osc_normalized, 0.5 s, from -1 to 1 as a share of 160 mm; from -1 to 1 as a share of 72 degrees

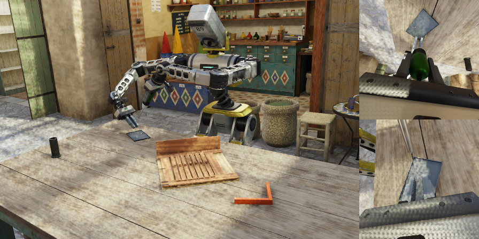R 392 -330 62, 0 71 -70, 100 0 0, 16. L 394 -207 232, 0 -59 -81, 100 0 0, 36. Base. Camera 1705 1019 677, -75 -59 -30, -60 80 -6

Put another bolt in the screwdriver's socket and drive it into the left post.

[0.145, 0.288, 0.121, 0.000, 0.000, 0.000, 0.80, 0.160, 0.402, 0.272, 0.110, -0.007, 0.000, 0.53, 0.000, 0.000, 0.000]
